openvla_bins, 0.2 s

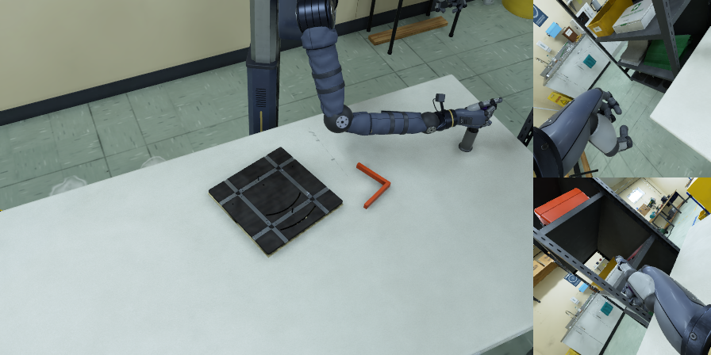R 742 -259 1760, 71 -60 37, 69 47 -56, 0, tips 65 96 80, 22 43 79, 6 37 72, -11 35 71, -29 49 77. L 659 -598 1928, 1 64 77, -100 -2 2, 12, tips 17 -27 106, 17 -67 108, 7 -43 75, -10 -40 66, -22 -39 60. Base. Camera 1369, 0 -64 -77

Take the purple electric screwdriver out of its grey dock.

128 118 117 128 128 128 0 128 128 128 128 127 127 128 127 127 128 128 128 128 128 128 128 128 128 128 128 128 34 128 128 128 128 128 128 128 128 128 128 128 128 128 128 128 128 128 128
